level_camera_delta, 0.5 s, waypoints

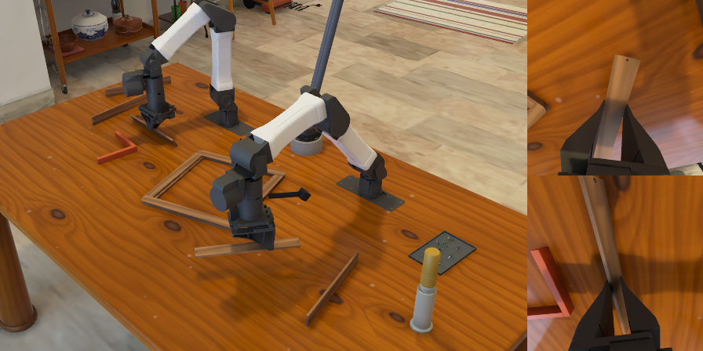R -380 998 1884, 0 100 0, 74 0 67, 17. L 0 965 1225, -1 100 -1, 18 -1 -98, 31. Camera 1026, -1 54 84, 100 2 0

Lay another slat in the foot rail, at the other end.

R493504493500501500532 L414497580499533502490
